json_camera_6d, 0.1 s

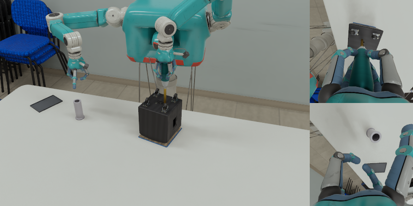R -383 -117 1542, 0 84 55, -100 0 1, 11, tips 0 -12 111, 96 0 108, 0 12 111, -94 0 110. L 45 -120 1314, 1 84 55, 44 48 -75, 26, tips 0 20 122, 20 0 122, 0 -20 122, -21 0 122. Base. Camera 1693, -1 -84 -55
{"right": {"position": [-0.383, -0.117, 1.542], "rotation": [-0.005, 0.546, -0.838, -1.000, -0.001, 0.006], "gripper": 0.011, "thumb": [0.000, -0.012, 0.111], "index": [0.096, 0.000, 0.108], "middle": [0.000, 0.012, 0.111], "ring": [-0.094, 0.000, 0.110]}, "left": {"position": [0.045, -0.120, 1.314], "rotation": [0.896, -0.252, 0.364, 0.443, 0.484, -0.755], "gripper": 0.026, "thumb": [0.000, 0.020, 0.122], "index": [0.020, 0.000, 0.122], "middle": [0.000, -0.020, 0.122], "ring": [-0.021, 0.000, 0.122]}, "base": [0.000, 0.000, 0.000]}

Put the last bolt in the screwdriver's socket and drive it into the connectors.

{"right": {"position": [-0.383, -0.117, 1.542], "rotation": [-0.005, 0.546, -0.838, -1.000, -0.001, 0.006], "gripper": 0.011, "thumb": [0.000, -0.012, 0.111], "index": [0.095, 0.000, 0.109], "middle": [0.000, 0.012, 0.111], "ring": [-0.097, 0.000, 0.107]}, "left": {"position": [0.043, -0.120, 1.314], "rotation": [0.896, -0.252, 0.364, 0.443, 0.484, -0.755], "gripper": 0.011, "thumb": [0.001, -0.010, 0.102], "index": [-0.021, 0.002, 0.086], "middle": [0.002, 0.021, 0.088], "ring": [0.019, 0.002, 0.088]}, "base": [0.000, 0.000, 0.000]}
